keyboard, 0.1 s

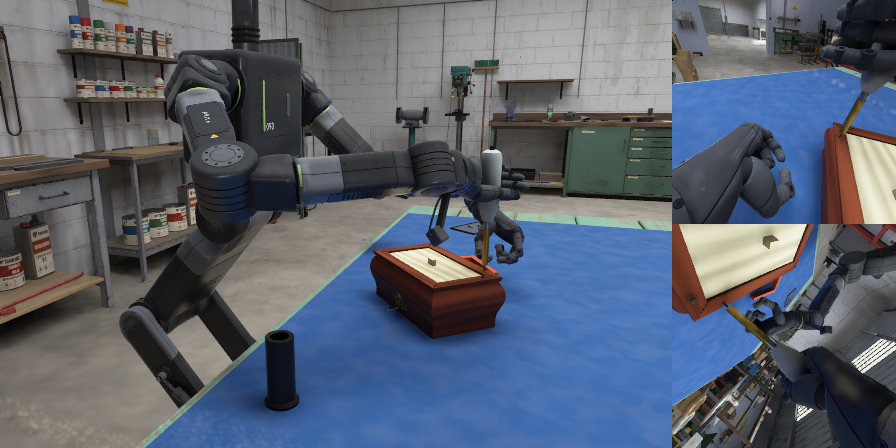R 323 159 873, 99 11 7, -9 20 97, 0, tips 18 65 116, 20 80 126, 4 43 122, -12 59 120, -28 90 109. L 317 325 976, -39 75 -54, -81 0 59, 2, tips 17 -34 106, 18 -59 107, 6 -44 74, -10 -40 66, -22 -39 59. Base. Camera 401, 0 24 97, 100 1 0

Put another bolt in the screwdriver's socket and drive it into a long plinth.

R> f1 s1 L> x1
